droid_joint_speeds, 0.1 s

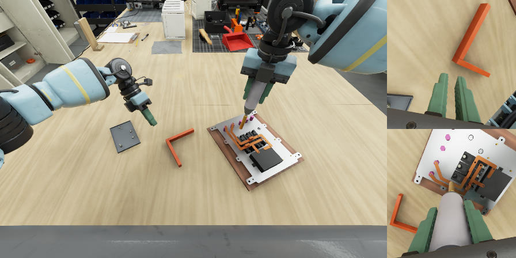R joints 125 36 -84 93 -83 100 83, 535 -180 245, 0 0 -100, -41 -91 0, 36. L joints 109 30 -91 63 -62 85 -14, 569 162 90, -33 -42 -85, -59 -61 53, 12. Torso joints 390. Base. Head 0 52. Camera 196 0 526, 61 0 -79, 0 -100 0

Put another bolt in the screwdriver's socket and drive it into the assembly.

[-0.17, 0.09, -0.06, 0.06, -0.14, -0.15, -0.05, 0.82, 0.19, 0.18, -0.29, 0.16, -0.26, -0.14, 1.54, 0.89, 0.000, 0.000, 0.000, 0.00, 0.00, 0.00]
